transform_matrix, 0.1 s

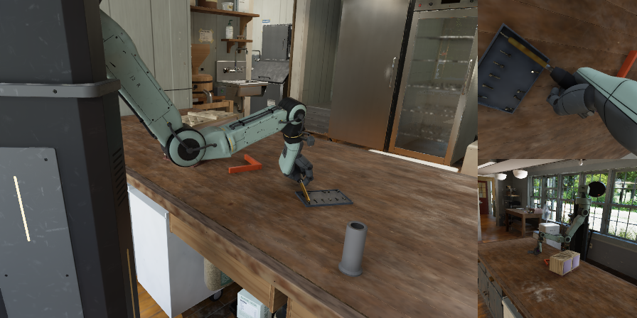R 378 -592 23, 27 -75 -60, 15 65 -75, 0, tips 44 76 123, 27 48 79, 7 48 79, -13 44 72. Base. Camera -622 -312 425, 95 -3 -32, -3 -100 2
matrix: -0.950 0.146 0.274 0.378 -0.116 0.651 -0.750 -0.592 -0.288 -0.745 -0.601 0.023; gripper: 0.000; thumb: 0.044 0.076 0.123; index: 0.027 0.048 0.079; middle: 0.007 0.048 0.079; ring: -0.013 0.044 0.072
base: 0.000 0.000 0.000

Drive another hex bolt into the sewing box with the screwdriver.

matrix: -0.951 0.144 0.273 0.376 -0.115 0.654 -0.748 -0.592 -0.286 -0.743 -0.605 0.022; thumb: 0.044 0.079 0.122; index: 0.028 0.055 0.070; middle: 0.007 0.055 0.070; ring: -0.014 0.053 0.066
